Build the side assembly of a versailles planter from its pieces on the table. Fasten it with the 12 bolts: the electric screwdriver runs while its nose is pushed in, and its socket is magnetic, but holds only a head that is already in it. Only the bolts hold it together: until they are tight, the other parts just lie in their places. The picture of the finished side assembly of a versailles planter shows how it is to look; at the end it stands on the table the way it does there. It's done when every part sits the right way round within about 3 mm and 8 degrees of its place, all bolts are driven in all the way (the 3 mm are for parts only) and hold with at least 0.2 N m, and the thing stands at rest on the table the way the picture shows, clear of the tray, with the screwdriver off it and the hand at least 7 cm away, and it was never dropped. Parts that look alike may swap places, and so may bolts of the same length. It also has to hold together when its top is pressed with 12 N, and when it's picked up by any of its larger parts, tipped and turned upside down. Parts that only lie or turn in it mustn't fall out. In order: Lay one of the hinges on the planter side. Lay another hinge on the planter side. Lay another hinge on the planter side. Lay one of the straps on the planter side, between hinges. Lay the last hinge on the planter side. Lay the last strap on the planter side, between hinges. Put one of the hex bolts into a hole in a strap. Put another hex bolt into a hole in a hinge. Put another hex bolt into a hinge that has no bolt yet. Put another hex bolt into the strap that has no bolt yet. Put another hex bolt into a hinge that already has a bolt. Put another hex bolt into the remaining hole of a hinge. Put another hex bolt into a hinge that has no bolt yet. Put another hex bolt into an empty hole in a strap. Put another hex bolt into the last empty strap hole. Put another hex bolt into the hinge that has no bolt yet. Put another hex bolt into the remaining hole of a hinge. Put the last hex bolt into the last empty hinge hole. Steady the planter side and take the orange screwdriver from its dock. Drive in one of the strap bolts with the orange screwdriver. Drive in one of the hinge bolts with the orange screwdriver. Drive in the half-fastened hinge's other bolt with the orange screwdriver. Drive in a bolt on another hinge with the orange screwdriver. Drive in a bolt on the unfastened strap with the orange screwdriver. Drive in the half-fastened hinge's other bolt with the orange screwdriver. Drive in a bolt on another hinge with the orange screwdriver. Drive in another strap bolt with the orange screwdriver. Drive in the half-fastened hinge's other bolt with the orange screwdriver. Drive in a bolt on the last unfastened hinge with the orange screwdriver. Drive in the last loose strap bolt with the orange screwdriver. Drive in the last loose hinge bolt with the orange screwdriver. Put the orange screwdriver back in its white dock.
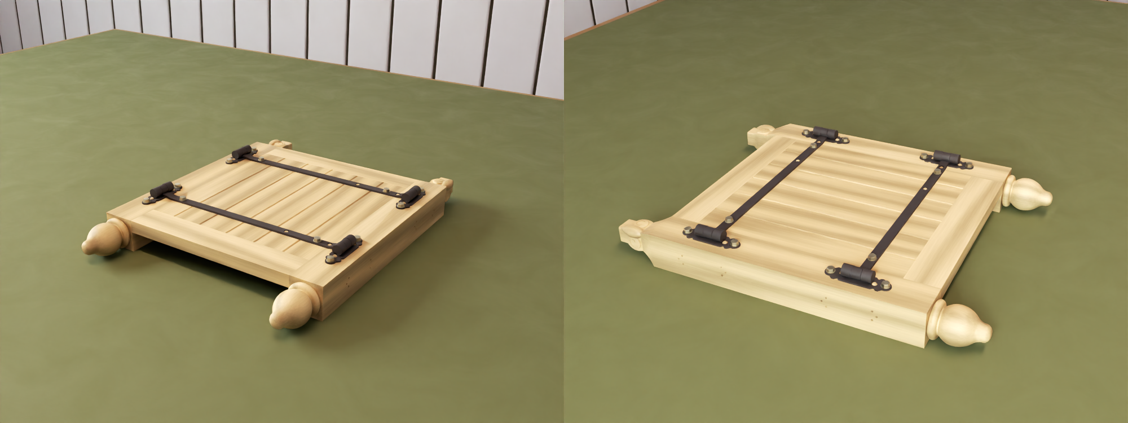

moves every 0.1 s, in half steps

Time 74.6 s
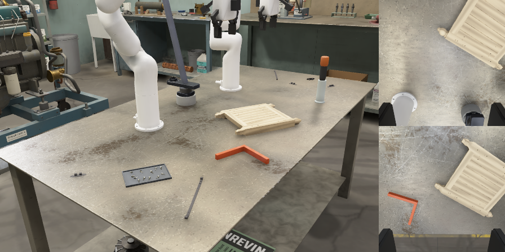C523 R535551587500600499562501579089e432511587 L588554648500600500438500422089e565509750

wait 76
R500500500500500500460 L500500500500500500460
R492496496500504500460 L504496506500494500460
R482494488500508500460 L508492514500488500460
R465498477500518500460 L519498530500474500460
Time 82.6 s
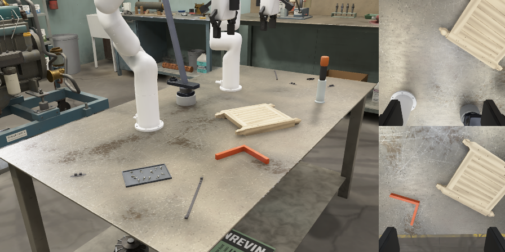C523 R533550586500600499564500577079e430511586 L588553650500600500441500419073e565509751

R451512467500526500460 L527512545500462500460
R435524460500532500460 L536528561500450500460
R421534452500538500462 L542538571500440500467
R413540448500542500500 L546546577500436500500
